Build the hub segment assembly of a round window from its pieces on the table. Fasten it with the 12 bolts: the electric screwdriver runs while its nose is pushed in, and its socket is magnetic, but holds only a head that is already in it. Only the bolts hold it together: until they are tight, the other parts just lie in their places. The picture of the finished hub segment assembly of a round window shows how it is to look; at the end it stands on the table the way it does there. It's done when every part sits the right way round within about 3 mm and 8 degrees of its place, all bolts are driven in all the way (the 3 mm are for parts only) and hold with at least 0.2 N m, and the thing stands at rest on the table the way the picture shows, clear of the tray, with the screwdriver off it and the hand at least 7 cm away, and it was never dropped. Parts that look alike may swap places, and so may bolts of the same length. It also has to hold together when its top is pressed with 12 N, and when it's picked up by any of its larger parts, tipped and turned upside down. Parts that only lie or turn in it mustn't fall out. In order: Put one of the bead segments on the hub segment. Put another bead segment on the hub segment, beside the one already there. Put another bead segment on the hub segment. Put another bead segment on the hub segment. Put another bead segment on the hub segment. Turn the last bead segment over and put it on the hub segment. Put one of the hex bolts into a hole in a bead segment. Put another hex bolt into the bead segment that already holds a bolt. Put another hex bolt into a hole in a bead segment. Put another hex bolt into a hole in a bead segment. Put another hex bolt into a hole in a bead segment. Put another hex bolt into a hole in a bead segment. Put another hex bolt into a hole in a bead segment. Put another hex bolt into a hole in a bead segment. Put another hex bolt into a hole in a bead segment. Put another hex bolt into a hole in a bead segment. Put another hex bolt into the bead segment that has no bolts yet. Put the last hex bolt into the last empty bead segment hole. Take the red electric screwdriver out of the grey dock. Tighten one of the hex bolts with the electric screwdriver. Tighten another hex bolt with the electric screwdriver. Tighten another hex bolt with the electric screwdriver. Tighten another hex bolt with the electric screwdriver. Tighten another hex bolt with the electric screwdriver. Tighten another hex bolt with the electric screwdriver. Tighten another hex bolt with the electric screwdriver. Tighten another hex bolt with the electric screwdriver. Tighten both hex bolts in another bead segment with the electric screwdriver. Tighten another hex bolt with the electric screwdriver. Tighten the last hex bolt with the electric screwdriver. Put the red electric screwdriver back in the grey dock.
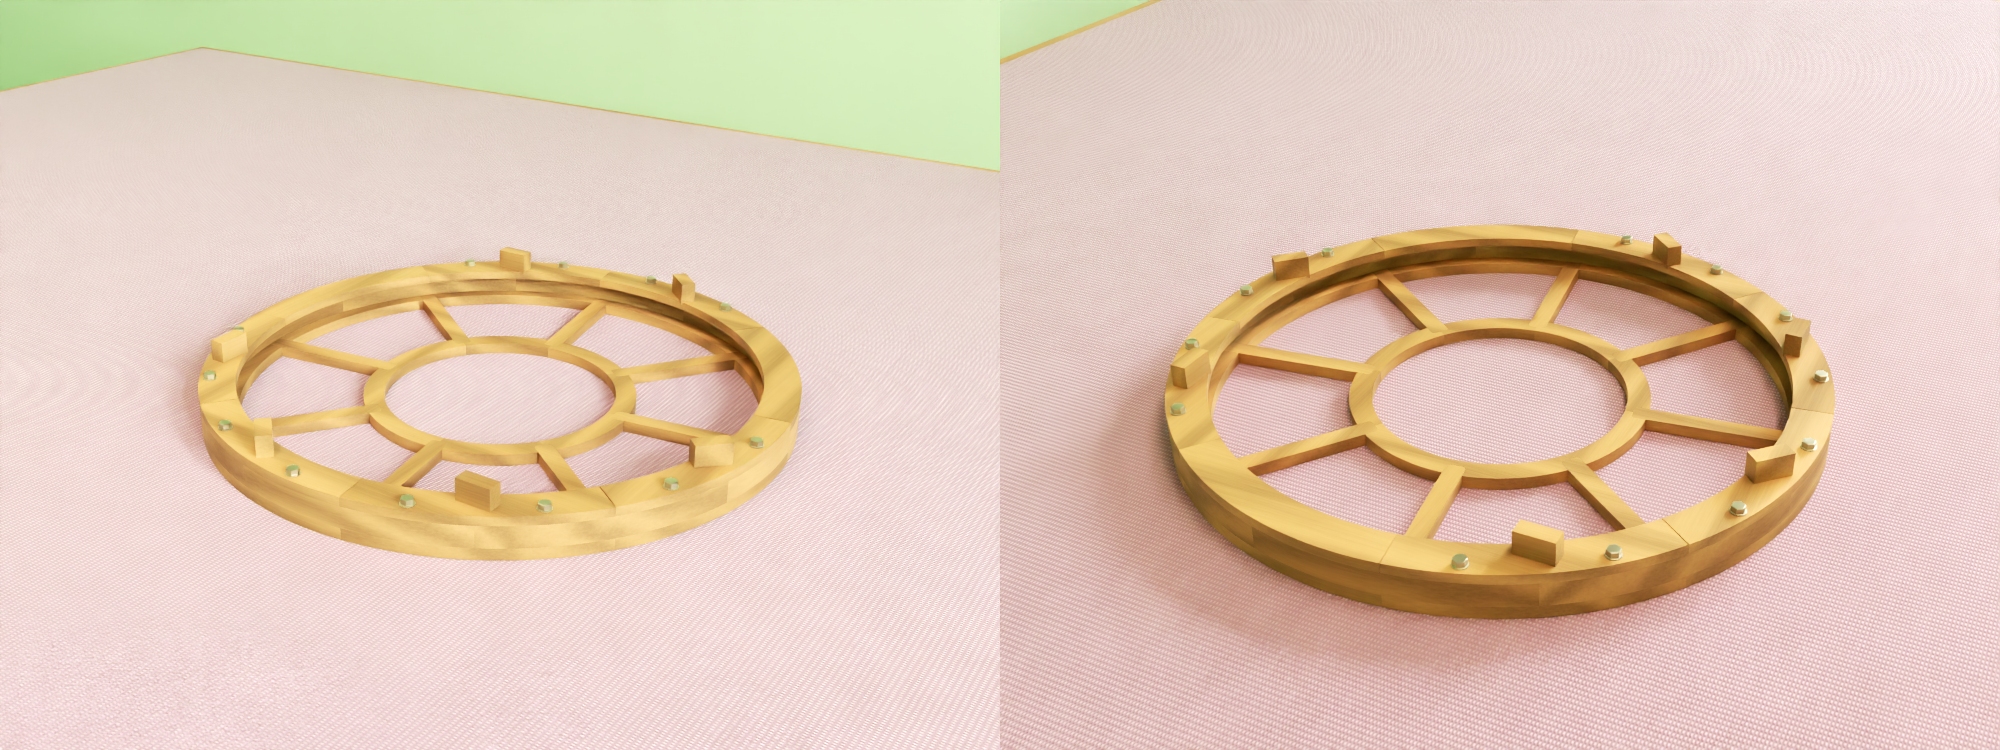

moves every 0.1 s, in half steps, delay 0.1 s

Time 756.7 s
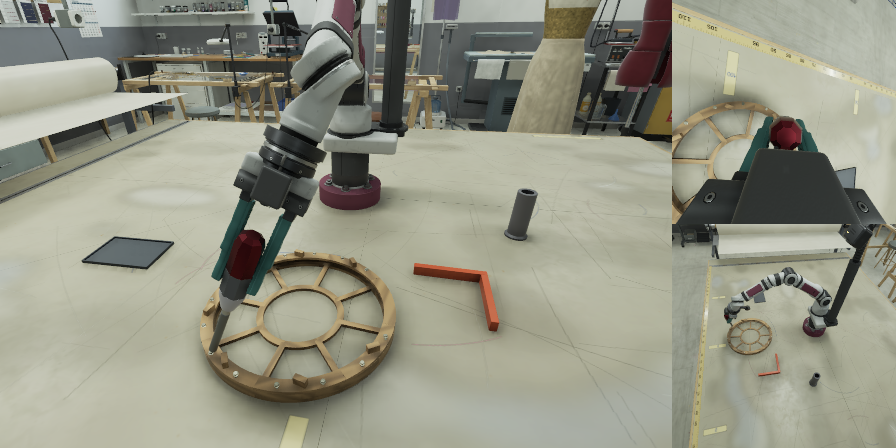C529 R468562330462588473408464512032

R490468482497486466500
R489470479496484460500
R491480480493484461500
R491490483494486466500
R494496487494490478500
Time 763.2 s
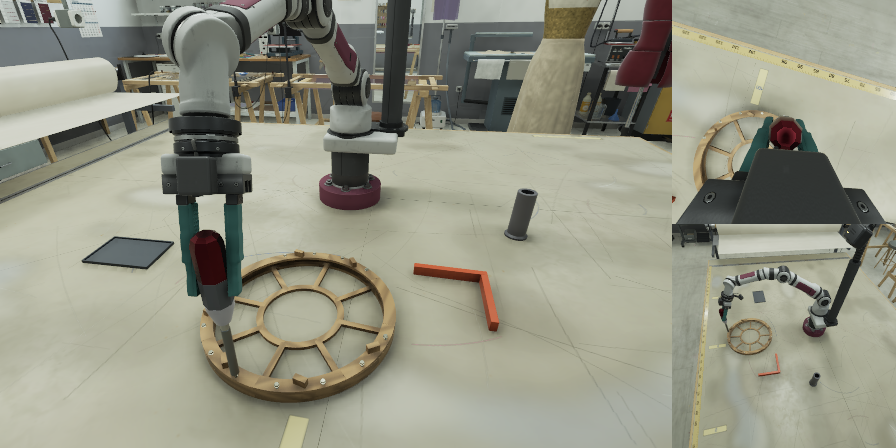C529 R465561324502594465400501498032

R502514501
hold
R501512498
R502512497
hold
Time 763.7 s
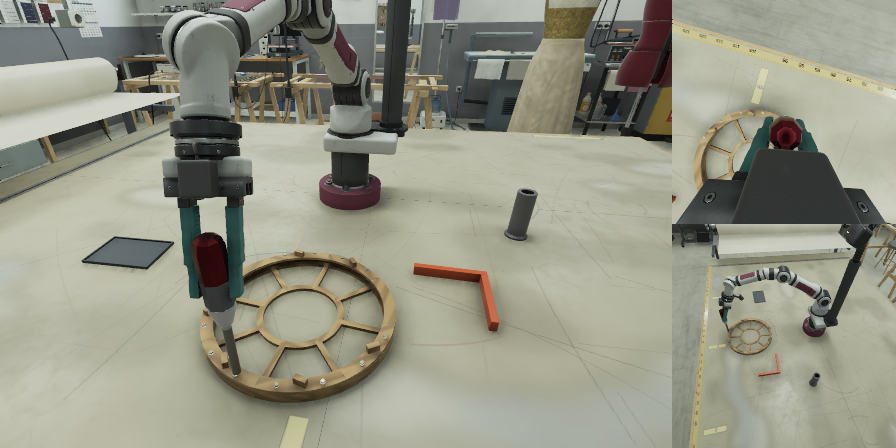C529 R464561324502594465400501498032

R503514499
hold
R502514497499500497500
hold
hold
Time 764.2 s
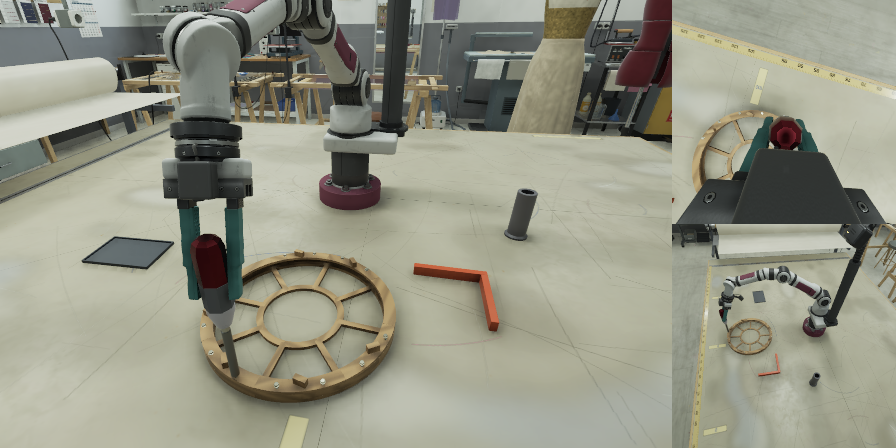C529 R465562324502594466400501498032

hold
R500510500
hold
R498510499
hold
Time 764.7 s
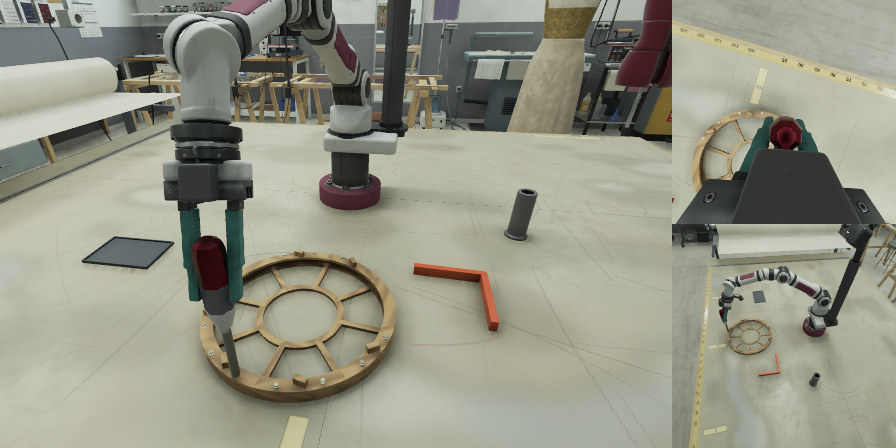C529 R465562324502594466400501498032

R500510500
R500510500
hold
hold
R500510500
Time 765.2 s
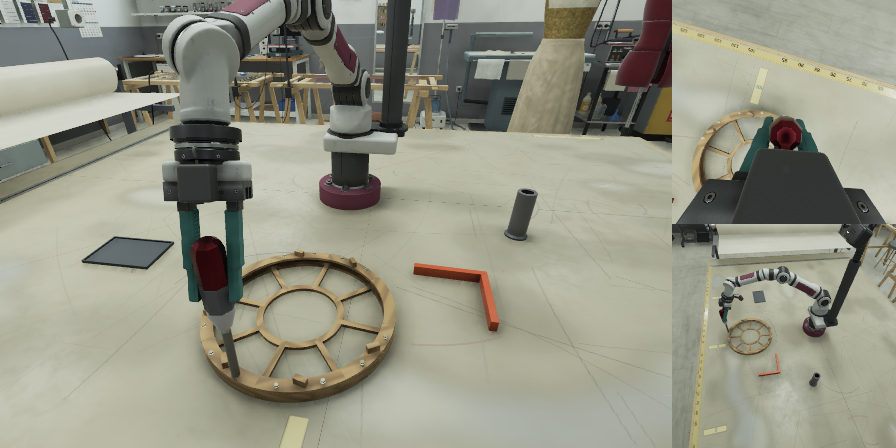C529 R465563324502594466400502498032

hold
R499512502
hold
R500512500
hold
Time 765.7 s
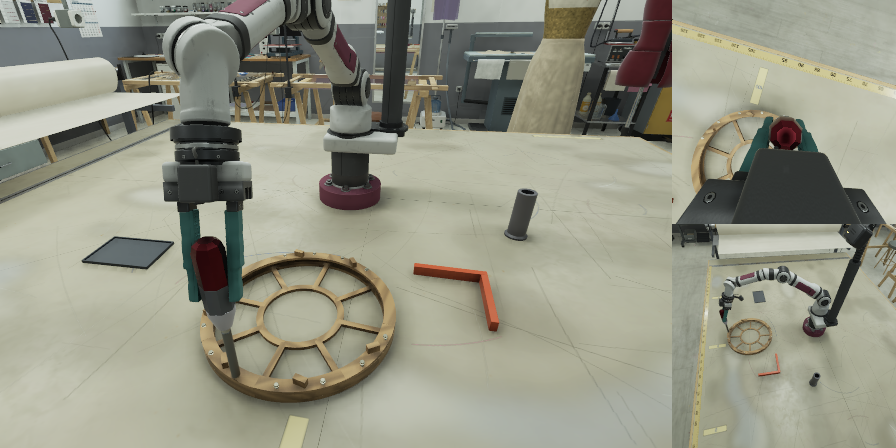C529 R465563324502594465400502498032

R501512498
hold
R500512500
hold
hold
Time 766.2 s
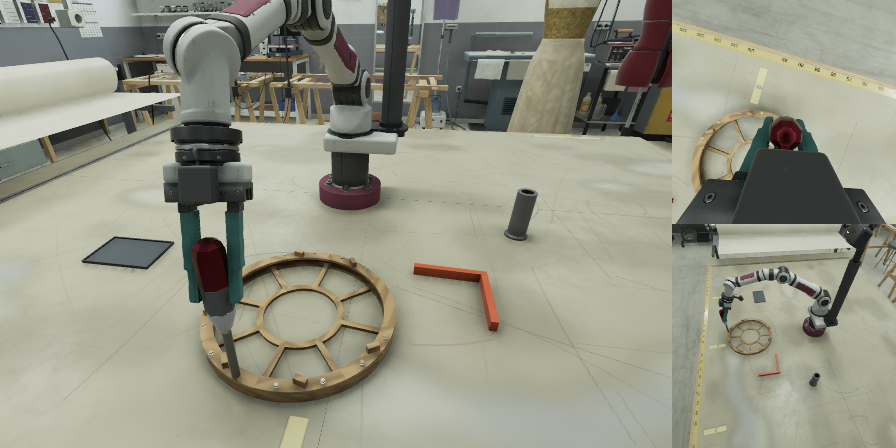C529 R465563324502594466400502498032

hold
hold
hold
hold
hold
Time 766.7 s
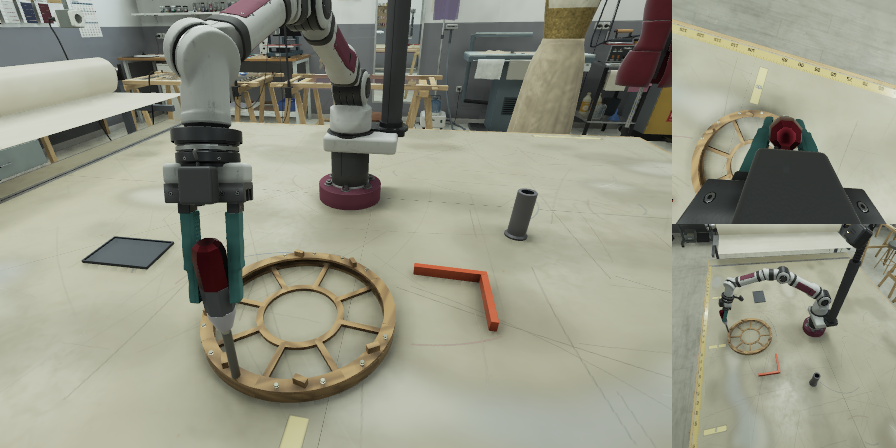C529 R465563324502594466400502498032

hold
hold
hold
hold
hold
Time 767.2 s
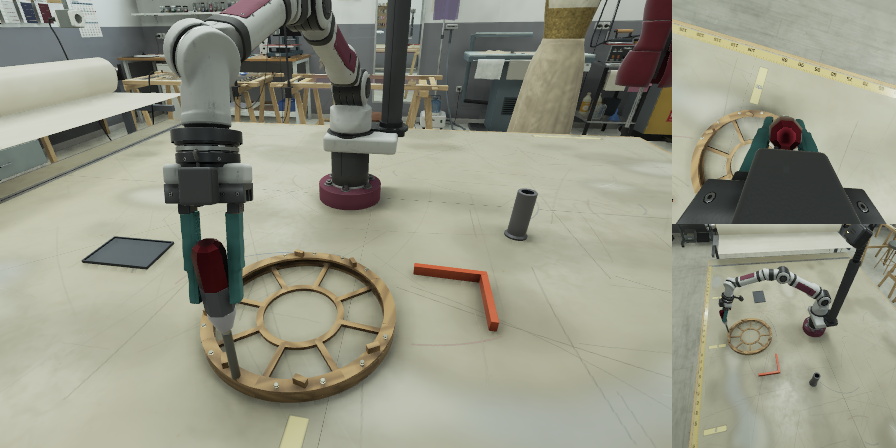C529 R465563324502594466400502498032

hold
hold
hold
R500510500
hold
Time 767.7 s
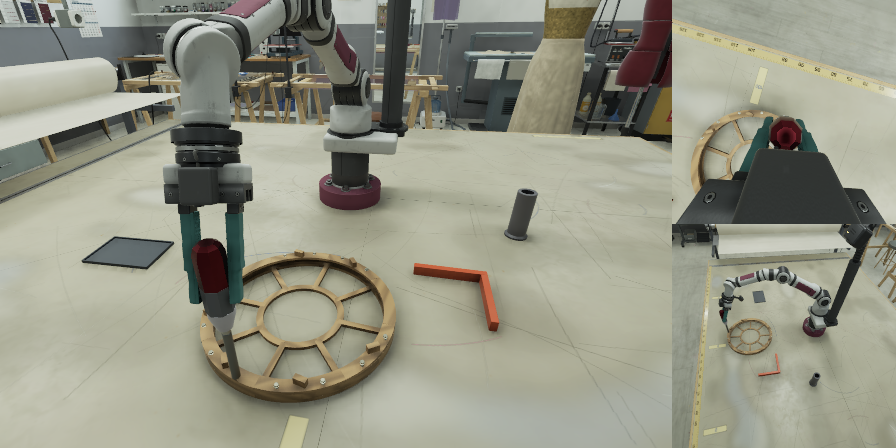C529 R465563324502594466400502498032

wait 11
R500508500
R497498501
R500492500501500503500
R510494499501500510500
R522498499500500519500
R526498499500500523500
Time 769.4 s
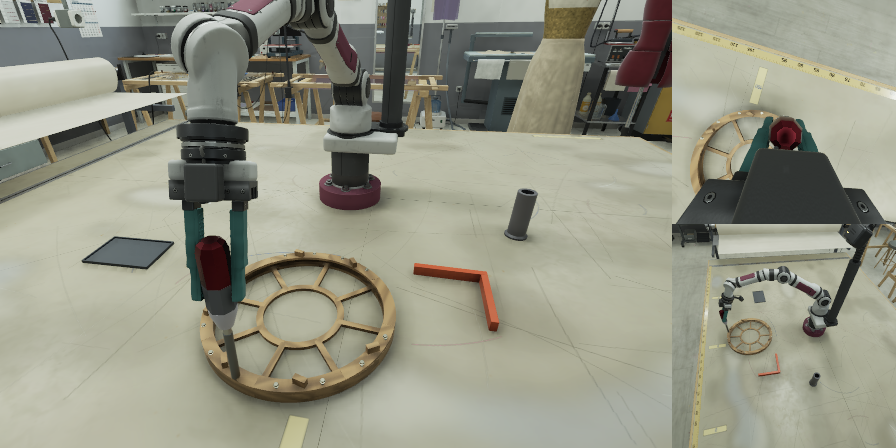C529 R466562324498594466400497498032

R528500500501500522500
R531502500501500522500
R532504501501500522500
R532504501501500522500
R531506500501498522500
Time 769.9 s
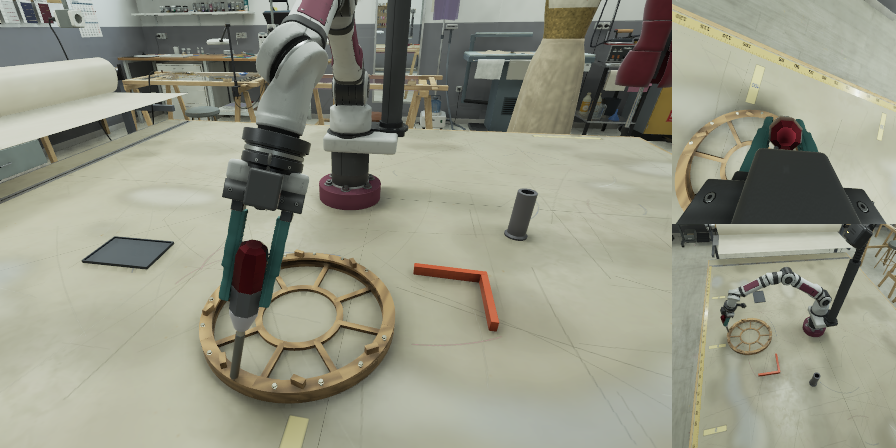C529 R474563324477591466403475498032

R528508500501500522500
R526506499500500519500
R520496502501500510500
R511488502
R503484502501498498500
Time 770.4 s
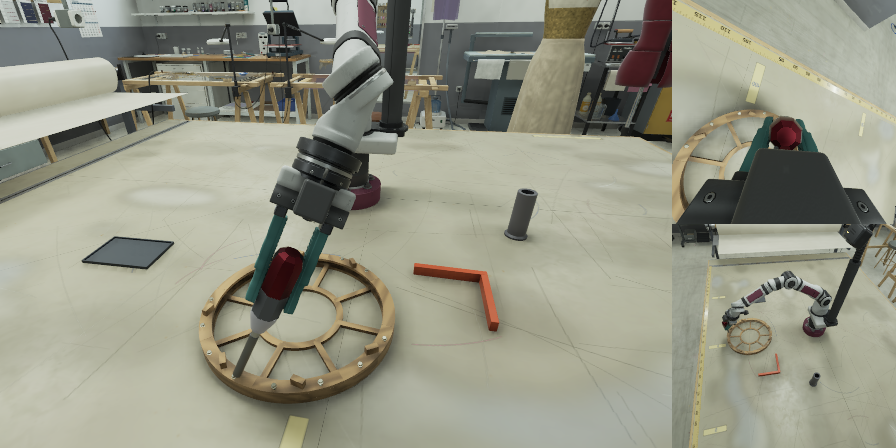C529 R480564324463587467408460498032

R501482498500498496500
R499476497502496489500
R499468495502492480500
R499466490502488469500
R498472487503484460500
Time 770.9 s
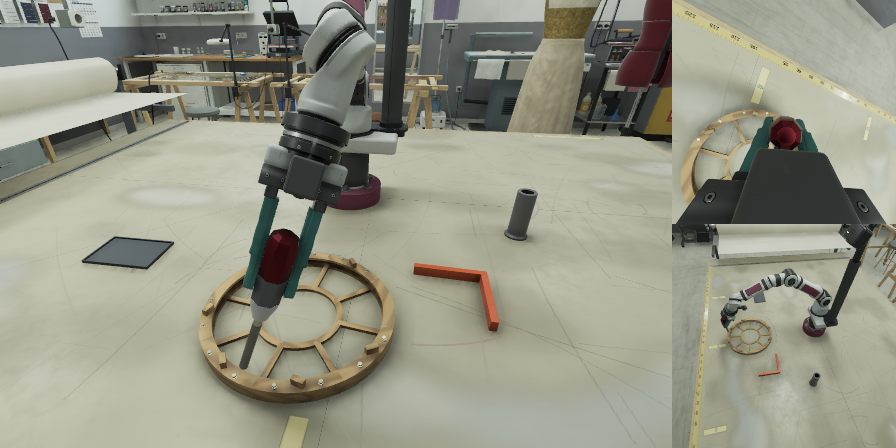C529 R480558323474591467405470494032

R498480485501482459500
R497488486499484462500
R498494492499490474500
R499498495499494486500
R499500497
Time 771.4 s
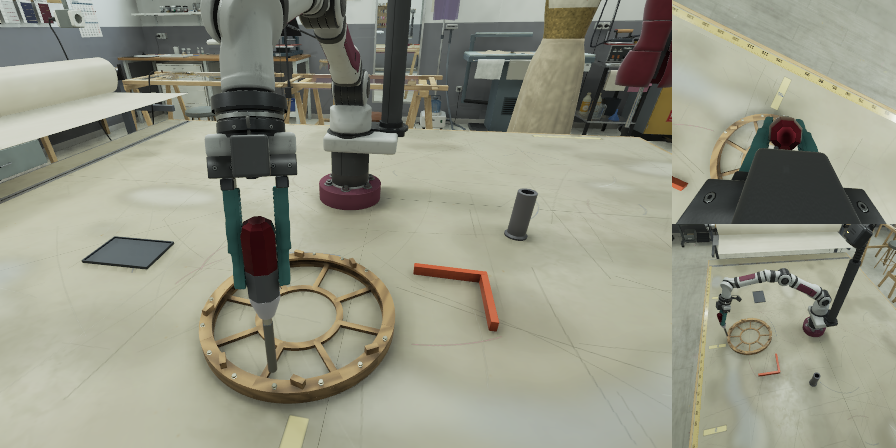C529 R479555320507594467402501481032

R498500499499498497500
hold
hold
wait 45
R500500500
R499510497
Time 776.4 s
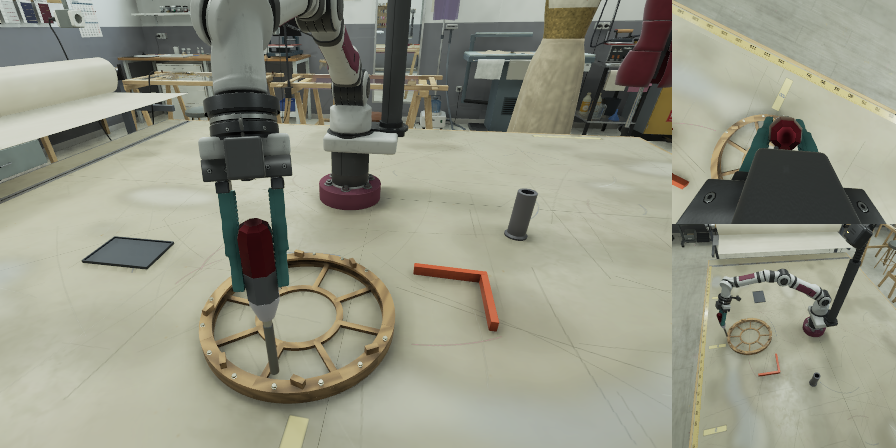C529 R479555320508594467402502480032

R496520495500502500500
R496522495
R497518498
R497514501
R500510500
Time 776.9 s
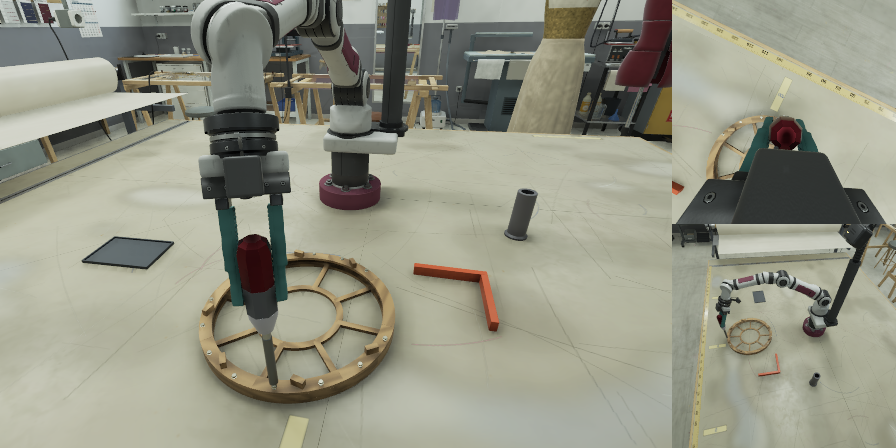C529 R478560319508594467402502481032

R500506500
R500508500
R500508500
R498514499
R498514499
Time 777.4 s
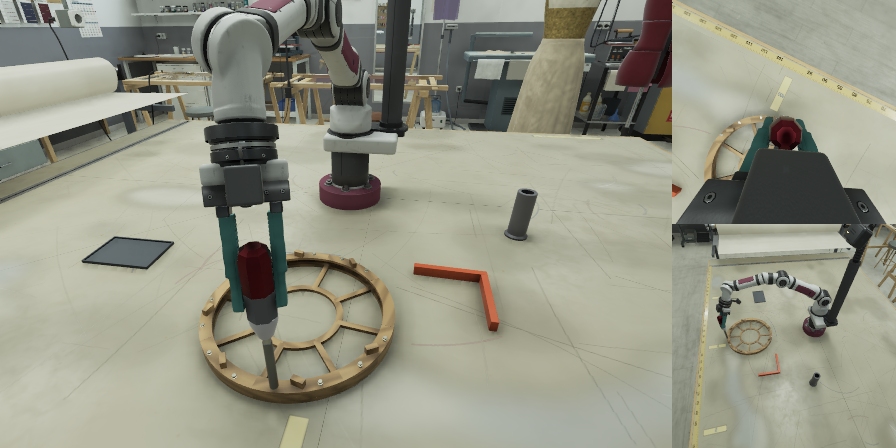C529 R478561319508594467402502481032

hold
R500510500
hold
hold
R500510500
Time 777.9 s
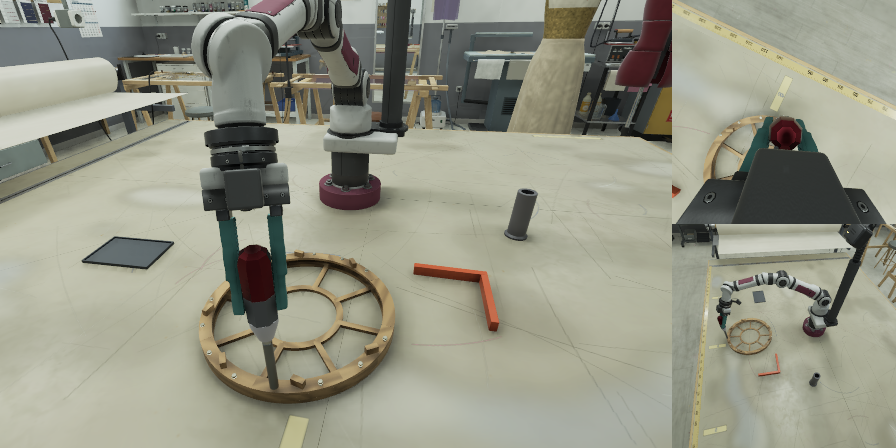C529 R478562319508594467402502481032

R502510501
hold
hold
hold
R500510500
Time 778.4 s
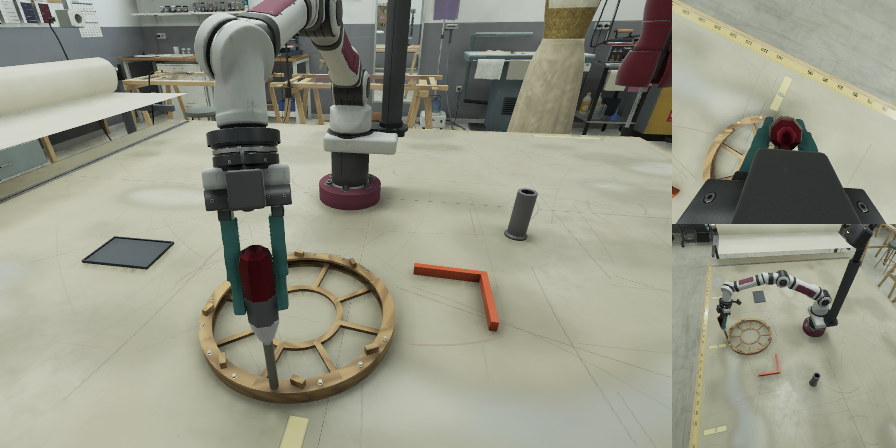C529 R478562319508594466402502481032

hold
hold
R500510500
hold
R500510500
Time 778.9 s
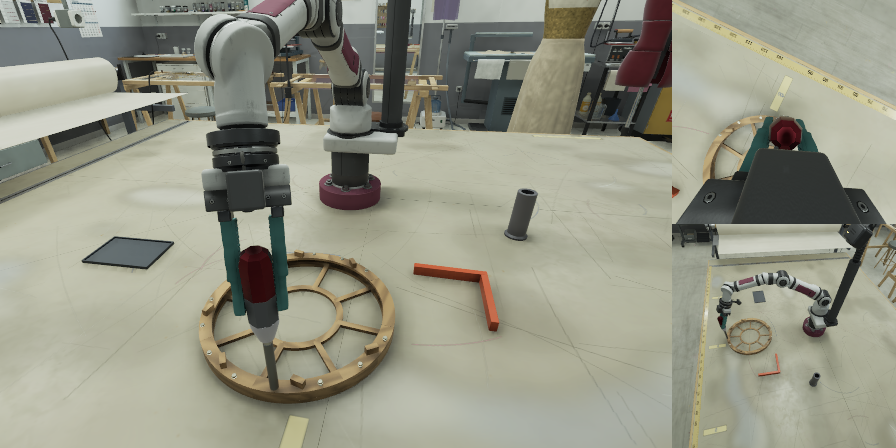C529 R478562319508594466402502481032

hold
R500510500
hold
R500510500
hold
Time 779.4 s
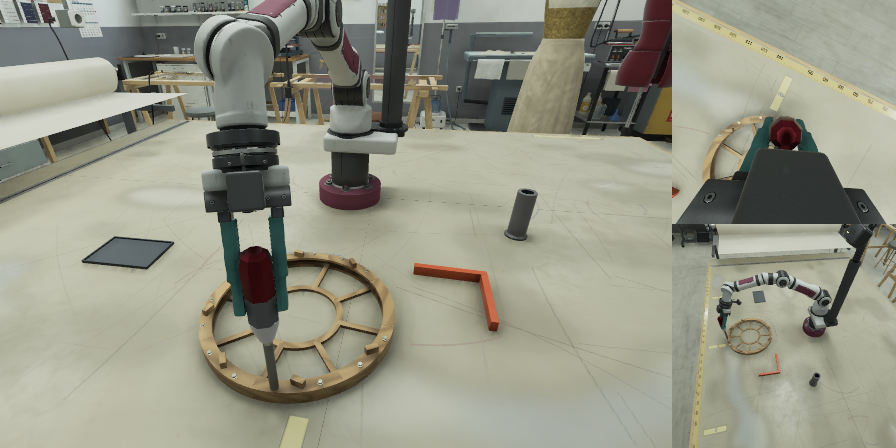C529 R478563319508594466402502481032

R500512500
hold
hold
hold
hold
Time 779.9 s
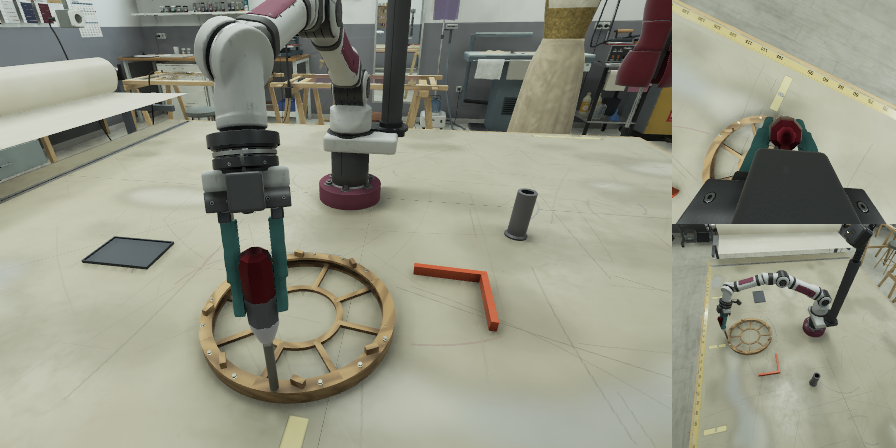C529 R478563319508594466402502481032

R500512500
hold
hold
R501512503
hold
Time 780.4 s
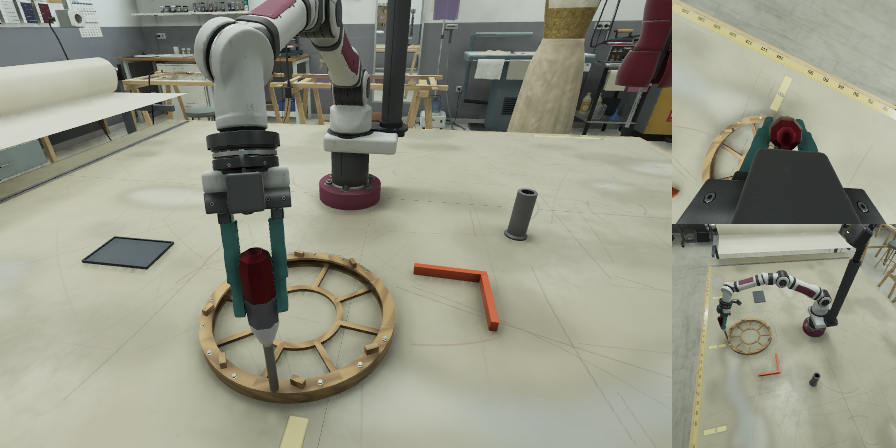C529 R478563319508594466402502481032

hold
R500510500
hold
hold
hold
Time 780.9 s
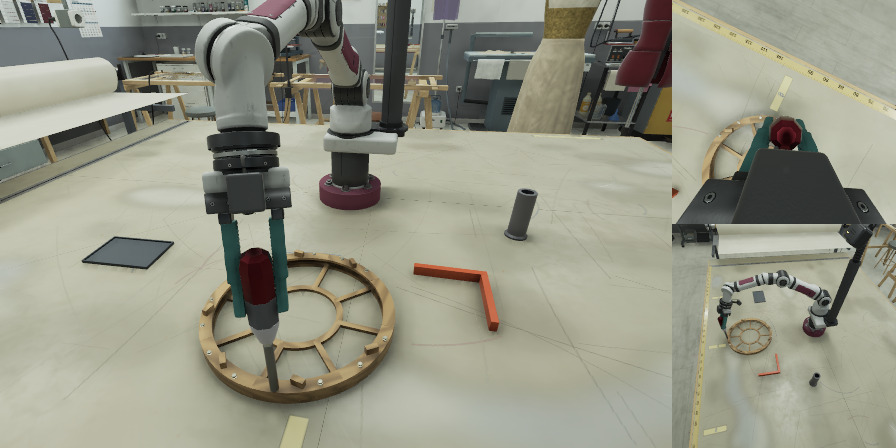C529 R478563319508594466402502480032

hold
hold
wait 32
R499508502
R500500500
R502492501501500503500
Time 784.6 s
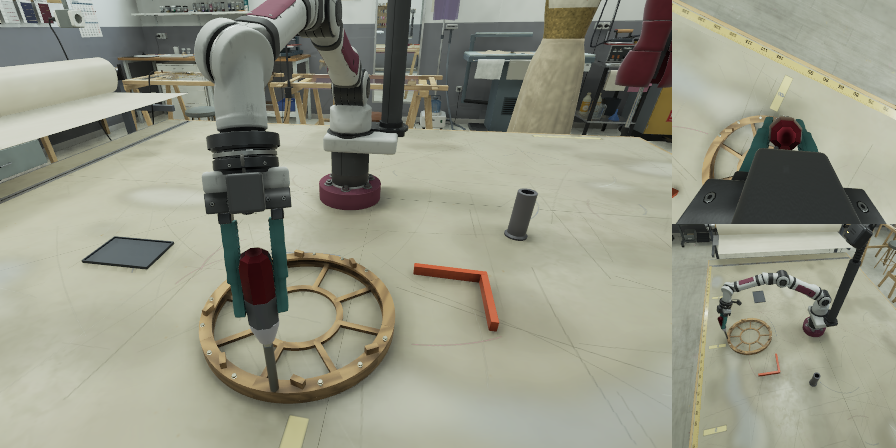C529 R478563319508594466402502481032

R511494502498500511500
R521498503499500518500
R527498505498500522500
R531500507497500521500
R531500507497500521500
